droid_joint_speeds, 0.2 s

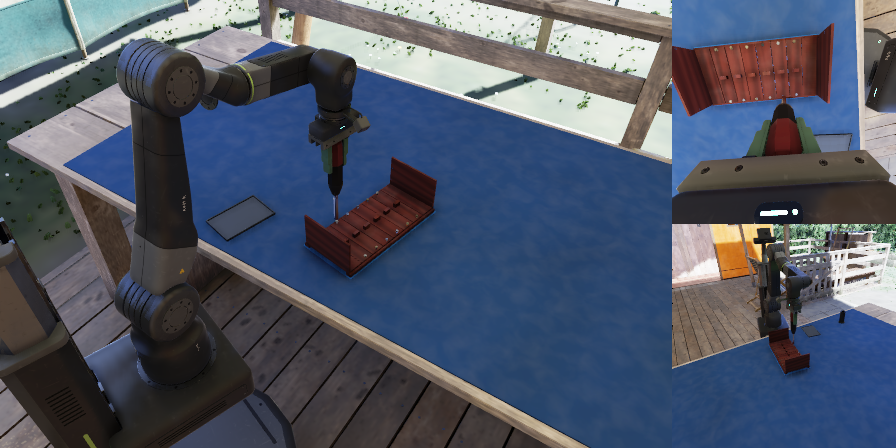R joints -15 24 77 1 80 97, 532 59 196, -1 0 -100, -99 -13 1, 34. Torso joints 303. Base. Camera -75 -755 958, 44 59 -68, 79 -61 -2

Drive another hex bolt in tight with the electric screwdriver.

[0.00, 0.01, 0.02, 0.00, -0.03, 0.00, 1.00, 0.000, 0.000, 0.000, 0.00]
